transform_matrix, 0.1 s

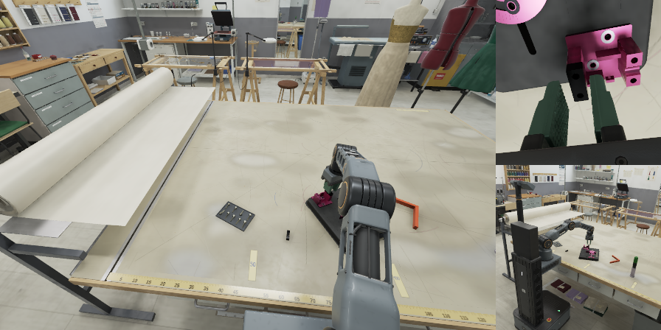R 660 -136 862, 0 1 -100, -44 90 1, 24. Base. Camera 25 174 1502, 76 7 -64, 9 -100 0
matrix: -0.896 -0.443 0.002 0.660 -0.443 0.896 0.007 -0.136 -0.005 0.005 -1.000 0.862; gripper: 0.024
base: 0.000 0.000 0.000

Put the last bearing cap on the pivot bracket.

matrix: -0.890 -0.455 -0.006 0.658 -0.455 0.890 -0.003 -0.133 0.006 0.000 -1.000 0.864; gripper: 0.053
